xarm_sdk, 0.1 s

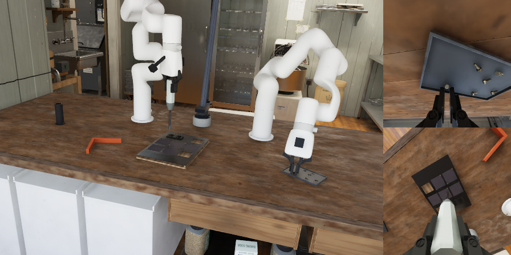R 385 -57 291, 0 1 -100, -55 -84 -1, 34. L 437 486 32, 40 -7 -91, 15 99 -1, 9. Camera 1652 373 604, -91 -24 -35, -27 96 5
right.set_servo_cartesian([384.7, -57.0, 291.4, -179.7, 0.1, -33.1])
right.set_gripper_position(322)
left.set_servo_cartesian([436.8, 486.1, 31.9, -179.7, 24.0, 171.3])
left.set_gripper_position(83)

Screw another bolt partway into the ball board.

right.set_servo_cartesian([384.7, -57.0, 293.0, -179.7, 0.1, -33.2])
right.set_gripper_position(0)
left.set_servo_cartesian([436.8, 485.9, 29.9, -179.6, 24.1, 171.4])
left.set_gripper_position(36)
